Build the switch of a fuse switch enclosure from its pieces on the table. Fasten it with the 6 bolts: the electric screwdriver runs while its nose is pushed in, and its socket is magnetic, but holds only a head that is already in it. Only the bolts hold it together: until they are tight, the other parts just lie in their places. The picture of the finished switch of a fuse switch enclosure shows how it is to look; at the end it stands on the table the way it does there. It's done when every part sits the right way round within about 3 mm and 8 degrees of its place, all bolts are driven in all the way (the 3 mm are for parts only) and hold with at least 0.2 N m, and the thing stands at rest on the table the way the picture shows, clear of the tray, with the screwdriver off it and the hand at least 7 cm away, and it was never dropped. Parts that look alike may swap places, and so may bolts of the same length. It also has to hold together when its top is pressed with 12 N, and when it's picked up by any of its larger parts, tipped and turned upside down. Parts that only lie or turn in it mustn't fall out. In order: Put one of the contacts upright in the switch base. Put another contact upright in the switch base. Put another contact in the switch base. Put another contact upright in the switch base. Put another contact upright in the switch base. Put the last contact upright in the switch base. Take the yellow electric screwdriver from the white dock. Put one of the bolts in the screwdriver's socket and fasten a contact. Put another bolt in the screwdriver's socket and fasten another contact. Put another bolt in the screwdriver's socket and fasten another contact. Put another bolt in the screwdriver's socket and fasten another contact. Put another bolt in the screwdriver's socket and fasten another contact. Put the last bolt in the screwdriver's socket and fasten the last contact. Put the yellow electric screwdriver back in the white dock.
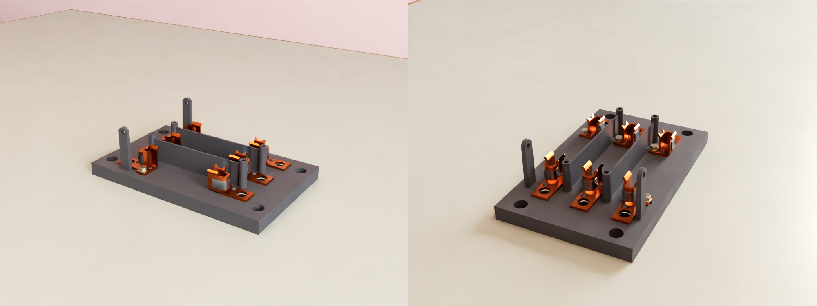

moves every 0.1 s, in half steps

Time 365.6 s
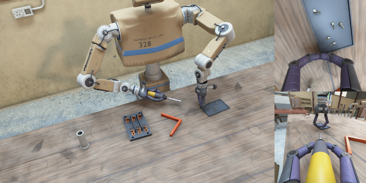C536 R513735548594525478477500403026t500479646i500521646e404688547 L568745534500600500504500400000t500507630i500493631e605644561

L417502524500546500500
L425506524500542500500
L445512518498530501500
L472518512498516501500e473508492
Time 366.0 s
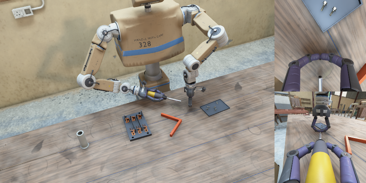C536 R512735548594525478477500403026t500479646i500521646e404688547 L555747537500600500478500402000t500507630i500493631e594646557

L490518507501506502500
L498514504501502502500
L501508502
hold
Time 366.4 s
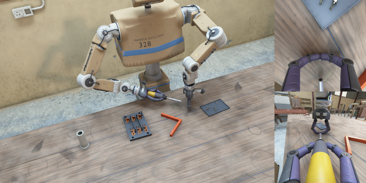C536 R513735548594525478477500403026t500479646i500521646e404688546 L554750538499600500476500403000t500507630i500493630e592647557

Li500506497
hold
hold
L501502504
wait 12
R503498501492498503500
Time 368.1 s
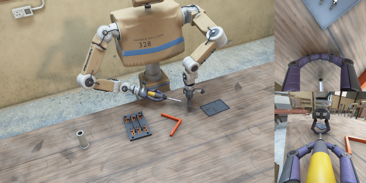C536 R513735548594525478477499403026t500479646i500521646e404688546 L554750538499600500476500403000t500507629i500493630e593647557

R509502499482496505500
R516508499465492509500
R524514496446488513500
R528518495441486516500
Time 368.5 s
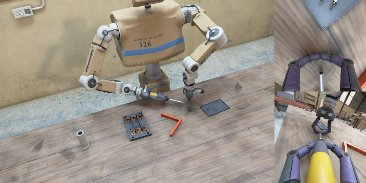C536 R516737547594525476484470406026t500478646i500521646e407690546 L554750538499600500476500403000t500507629i500493630e593647557

R532516498450488515500e539512490
R528512498463492510500
R518506498 Lt500498499
L501500504
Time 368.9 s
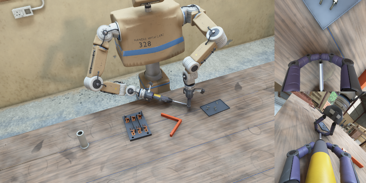C536 R521740546594525476491450414026t500478646i500521646e414692545 L554750538499600500476500403000t500507629i500493630e593647557

hold
Lt500497499
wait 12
R501498502
R503498501
R506498501500498500500
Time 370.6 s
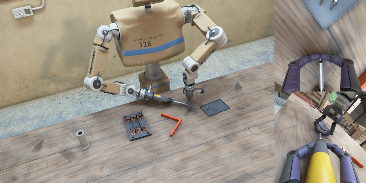C536 R521740546594525476491450414026t500478646i500521646e414692545 L554750538499600500476500403000t500508629i500493630e593647557

R507498500
R507498500
R507498500499500503500
R506498501507502500500
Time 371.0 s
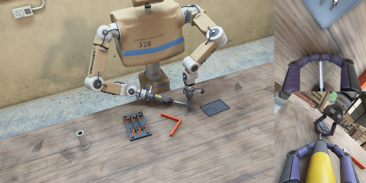C536 R522741546594525477492450414026t500479646i500521646e415692545 L554750538499600500476500403000t500508629i500493630e593647557

R507496503529508493500
R505498504541510489500
R505498504525506495500
R504498502511502498500
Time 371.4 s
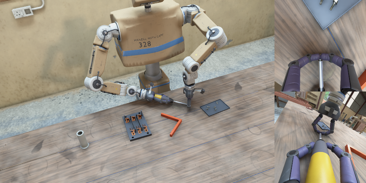C536 R522741546594525477485469406026t500479646i500521646e414693546 L554750538499600500476500403000t500508629i500493630e593647557

R504498499523506494500
R503498498538510491500e502500499
R503498498523506494500
R504498499511502498500
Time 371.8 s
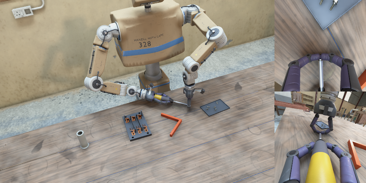C536 R522741546594525477480485403026t500479646i500521646e414693547 L554750538499600500476500403000t500508630i500493630e593647557

R504496502525506495500
R505496504539510490500
R506498506523506494500
R505498504509502499500
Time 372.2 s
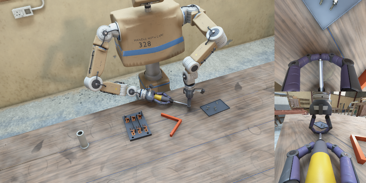C536 R523741546594525477476503403026t500479645i500521646e413694548 L554750538499600500476500403000t500508630i500493630e593647557

R506498501524506496500
R504498499539510490500
R504498502524506493500
R504498502509502499500
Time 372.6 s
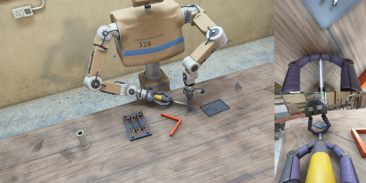C536 R523741546594525477472520406026t500479646i500521646e412694549 L554750538499600500476500403000t500508630i500493630e593647557

R506496501524506496500e504498495
R507496503539510490500
R507496503523506494500
R504496502509502499500
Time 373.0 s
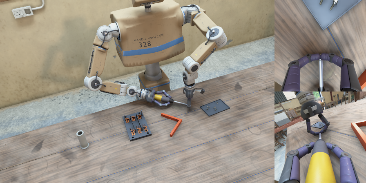C536 R523741546594525477469537412026t500479646i500521646e412694549 L554750538499600500476500403000t500508630i500493630e593647557

R503496501525506495500
R503498501539510490500
R504498502523506494500 L502502503
R504496502500500500500
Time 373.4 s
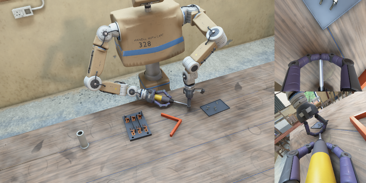C536 R523741546594525477467552421026t500479646i500521646e412695550 L554750538499600500476500403000t500508630i500493630e593647557

L501502504
hold
hold
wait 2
R503498501482494505500
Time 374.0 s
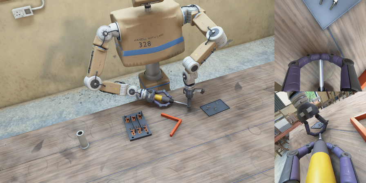C536 R523741546594525477467550420026t500479646i500521646e412694550 L554750538499600500476500403000t500508630i500493630e593647557

R503498501459488511500e510496486
R503498501462490509500
R503498501488498503500
R503496501486496505500 L499500503
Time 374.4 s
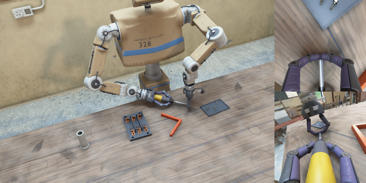C536 R523741546594525478470532410026t500479646i500521646e412694549 L554750538499600500476500403000t500508629i500493630e593647557

R503496501463490510500
R503498501465492509500
R501498502488498503500 L499502503
R502498503485498503500
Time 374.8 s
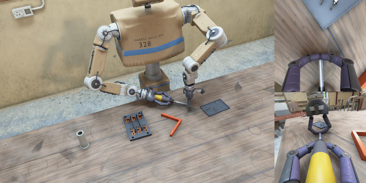C536 R523741546594525478473516405026t500479646i500521646e413694548 L554750538499600500476500403000t500507629i500493630e593647557

R503498508461490510500e512498492
R503498508465492509500
R503496505489498505500
R502498503486496505500
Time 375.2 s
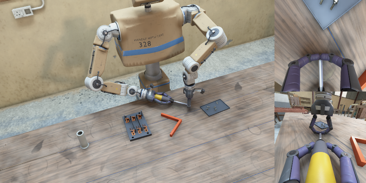C536 R523741546594525477476498403026t500479646i500521646e414694548 L554750538499600500476500403000t500507629i500493630e593647557

R502498503463490510500
R502498503467490508500
R502496503488496503500
R503496501486496505500
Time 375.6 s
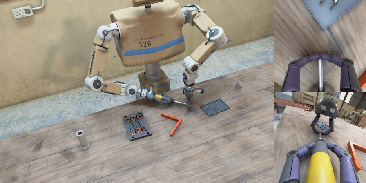C536 R523741546594525476481480404026t500479646i500521646e414694547 L554750538499600500476500403000t500507629i500493630e593647557

R502496499463490510500e510494486
R502498499465490509500
R501498502489496502500
R501498502488496503500
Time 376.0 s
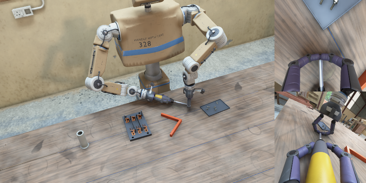C536 R523741546594525477487463408026t500479646i500521646e415693546 L554750538499600500476500403000t500507629i500493630e593647557

R501498502463490510500
R501498502465492509500 L499500503
R501496502489498502500
R501496502504500499500 Li500506497
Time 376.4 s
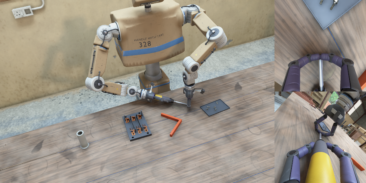C536 R523741546594525476492448415026t500478646i500521646e416693545 L554750538499600500476500403000t500507629i500493630e593647557

hold
hold
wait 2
L501500502499500498500t500499500i500504498
L499498503t500499500i500501500
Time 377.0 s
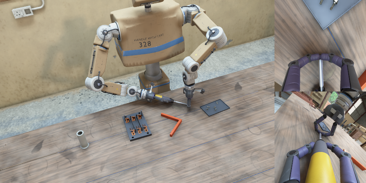C536 R523741546594525477492450414026t500479646i500521646e415693545 L554750538500600500476500403000t500507629i500493630e592647557

L499496503t500502500i500498500
L499494503t500504500i500496500
L501490502t500509501i500492500
L507482500t500507500
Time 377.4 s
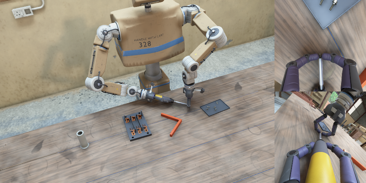C536 R523741546594525477492450414026t500478646i500521646e416693545 L554749538500600500476500403007t500512630i500489630e592646557

R499494503 L512472499t500504500
R498488504 L516466499
R493482504 L516466499
R490474507 L514474500
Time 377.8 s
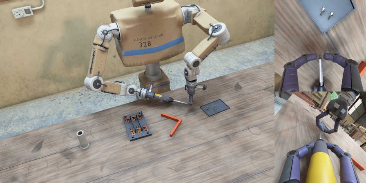C536 R522739546594525477492450414026t500478646i500521646e414692545 L557743537500600500476499403015t500516630i500484630e596642557

R489472505 L510482500
R491476504
R492482503
hold
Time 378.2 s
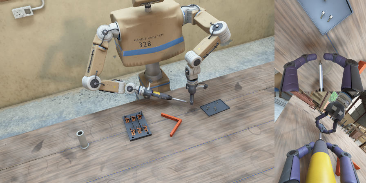C536 R520735547594525477492450414026t500478646i500521646e411690544 L558741537500600500476500403015t500516630i500484630e597640558

hold
R501496502
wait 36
Li500501500
R496492498499498503500e500488486 L504496502500506500500
R490484492497494509500 L513494501500514500500
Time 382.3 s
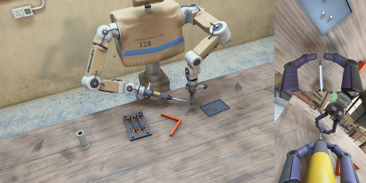C536 R520735546594525477493450414026t500478646i500521646e411689543 L558741537500600500475500403015t500516630i500485630e597640558

R478472481494488516500 L529494500500532500500
R467460469491480523500 L544496501501548502500
R455448458487470531500 L558496500501564502500
R446440452483462536500 L568494497500574500500
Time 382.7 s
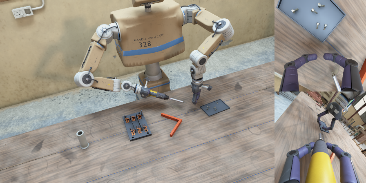C536 R514728541591538488512445418026t500478646i500521646e404674533 L566741537499600501446500416015t500516630i500485630e602637560

R439432445479458541500 L575492497498580501500
R438428443474456544500 L577492499498582501500e547488526
R439426442471456546500e488366479 L577492499500582500500e548500528
R441424438466454550500 L577492499500582500500e543502529
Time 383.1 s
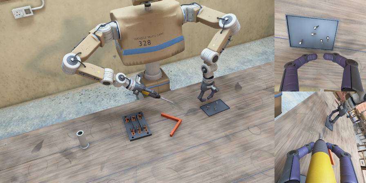C536 R501714529578562504551440438026t500478646i500521646e397643527 L581739536499600501409500459014t500516630i500485630e612634565

R440434439464456551500 L570498501500576500500e540510526
R447428439465456548500t500523490 L561498497498568501500
R446442442466456550500 L546516503500552500500e518514512
R452442436465456552500 L529516500499532498500e509522506
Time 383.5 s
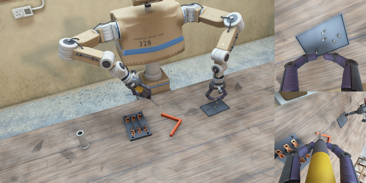C536 R488703517551586506583452473026t500478646i500521646e402622525 L594741535499600501400499505014t500516630i500485630e618635570

R455450429470454556500 L514520503499518498500
R462452422476454554500 L506514501
R466470429486460551500
R473484439490468543500 L498502504
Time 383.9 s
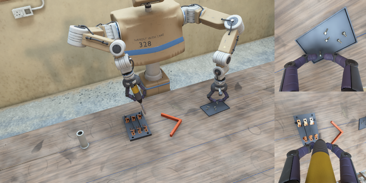C536 R479695501516599501598484508026t500478646i500521646e420606523 L596745535500600501401500513014t500516630i500485630e619639570

R480504456492478532500
R489518476495488518500
R493524490497494509500 L498496501
R496520498
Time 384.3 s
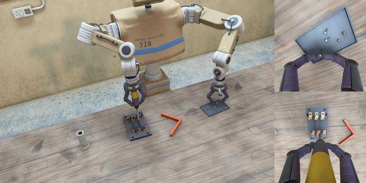C536 R476698495501600499598499520026t500478646i500521646e432606521 L596745536500600501401500513014t500516630i500485630e619639570

R497510499e504520492
R499500503500500500500
R499496503
hold
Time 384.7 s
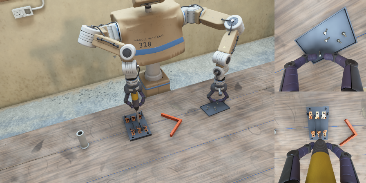C536 R476700494500600499598500520026t500478646i500521646e432608520 L596745535500600501401500513014t500516630i500485630e619639570

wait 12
R499496503
R499502503
R499508503
R499516503
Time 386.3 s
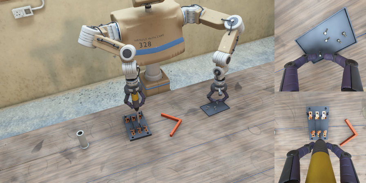C536 R476701494500600499598500520026t500478646i500521646e432609520 L596745536500600501401500513014t500516630i500485630e619639570

R501522504
R501524504
R499518503
R499512503
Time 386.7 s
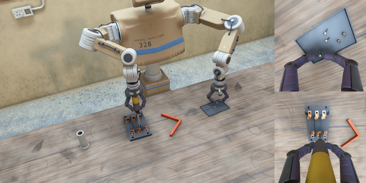C536 R476707495500600499598500520026t500478646i500521646e432612519 L596745535500600501401500513014t500516630i500485630e619639570

R498508501
hold
hold
hold
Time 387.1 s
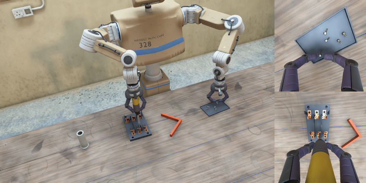C536 R476708494500600499598500520026t500478646i500521646e432613518 L596745536500600501401500513014t500516630i500485630e619639570

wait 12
R499498503
R501502502
R501506502
R499506503
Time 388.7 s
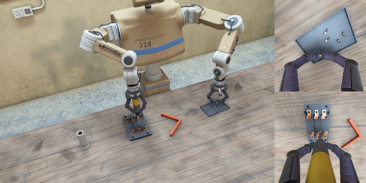C536 R476709494500600499598500520026t500478646i500521646e433614518 L596745536500600501401500513014t500516630i500485630e619639570

R499506503
R499504503
R499504503499500498500
R499502503
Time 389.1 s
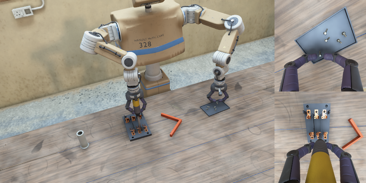C536 R476711494501600499598500520026t500478646i500521646e433615517 L596745536500600501401500513014t500516630i500485630e619639570

R499500503
hold
hold
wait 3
R498498504
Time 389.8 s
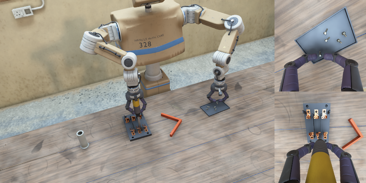C536 R476711494501600498598500520026t500478646i500521646e433615517 L596745536500600501401500513014t500516630i500485630e619639570

R496496505
hold
R498498501
R500496500
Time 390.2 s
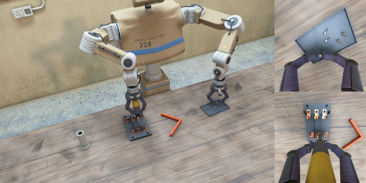C536 R476712494501600499598499520026t500478646i500521646e432615517 L596745536500600501401500513014t500516630i500485630e619639570

hold
R503494501
R504494502
hold
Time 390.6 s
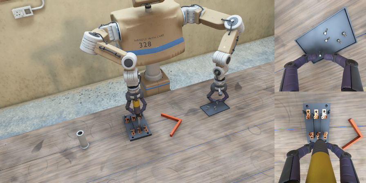C536 R476712494501600499598500520026t500478646i500521646e433615517 L596745536500600501401500513014t500516630i500485630e619639570

R501496504
R499496506
R499494506
R498494504
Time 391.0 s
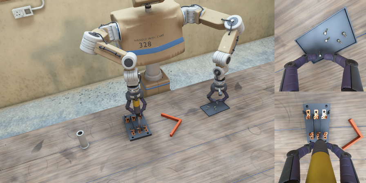C536 R476712495501600498598500520026t500478646i500521646e433615517 L596745536500600501401500513014t500516630i500485630e619639570

hold
R498496501
R500498500
R501498502
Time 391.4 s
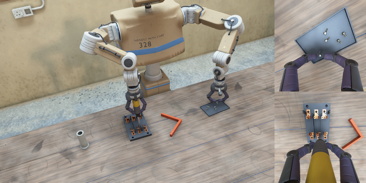C536 R476712494501600499598499520026t500478646i500521646e432615517 L596745536500600501401500513014t500516630i500485630e619639570

hold
R499496503
hold
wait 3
R499498503
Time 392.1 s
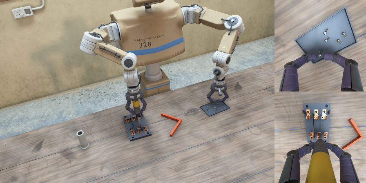C536 R476712495501600498598500520026t500478646i500521646e433616517 L596745536500600501401500513014t500516630i500485630e619639570

R499502503
R499506503
R501506502
R501506502
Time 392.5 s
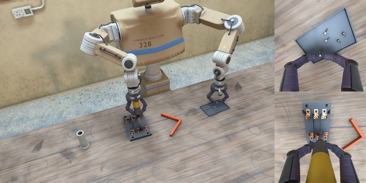C536 R476713495501600498598500520026t500478646i500521646e433616517 L596745536500600501401500513014t500516630i500485630e619639570

R499508503
hold
hold
R499504503
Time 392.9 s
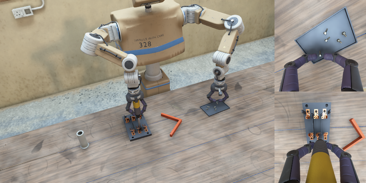C536 R476714495500600498598500520026t500478646i500521646e433617517 L596745536500600501401500513014t500516630i500485630e619639570

hold
R499506503
hold
hold
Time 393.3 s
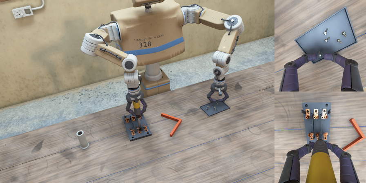C536 R476714495500600498598500520026t500478646i500521646e433617517 L596745536500600501401500513014t500516630i500485630e619639570

hold
R499504503
hold
R499506503
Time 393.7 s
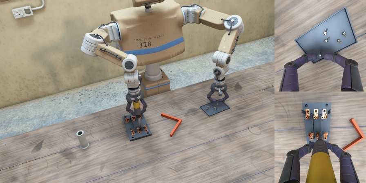C536 R476715495500600498598500520026t500478646i500521646e433617517 L596745536500600501401500513014t500516630i500485630e619639570

hold
hold
R498506504
hold
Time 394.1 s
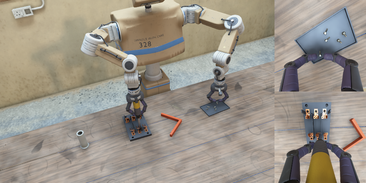C536 R476715495500600498598500520026t500479645i500521646e433617517 L596745536500600501401500513014t500516630i500485630e619639570

Ri500469486
hold
R499506503
hold
